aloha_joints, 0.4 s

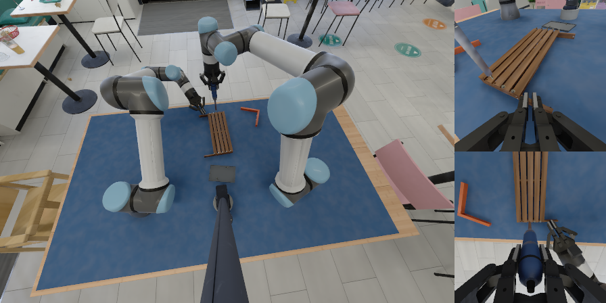R joints 25 22 78 100 90 22, 589 -22 246, 0 0 -100, -5 100 0, 30. L joints 8 51 66 67 56 19, 601 69 42, -72 -46 -52, -49 87 -9, 5. Camera -99 -8 842, 43 -6 -90, -13 -99 0
[0.146, 0.897, 1.160, 1.170, 0.977, 0.328, 0.06, 0.441, 0.390, 1.359, 1.752, 1.569, 0.393, 0.35]

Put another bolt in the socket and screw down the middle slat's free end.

[0.146, 0.898, 1.167, 1.184, 0.977, 0.330, 0.09, 0.438, 0.393, 1.374, 1.768, 1.573, 0.390, 0.00]
